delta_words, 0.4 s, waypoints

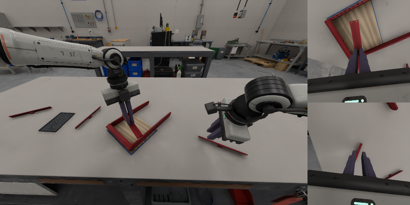R 239 353 275, 2 94 35, 24 -34 91, 19. L -106 330 328, 11 99 -8, 83 -5 55, 7. Base. Camera 437, 0 57 82, 100 0 0

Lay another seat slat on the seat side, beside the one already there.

R right 7 down 31 away 5 tipaway 3 cw 14 tipright 5 L left 40 down 34 away 3 tipaway 4 ccw 15 tipleft 7 close 7 B500500500
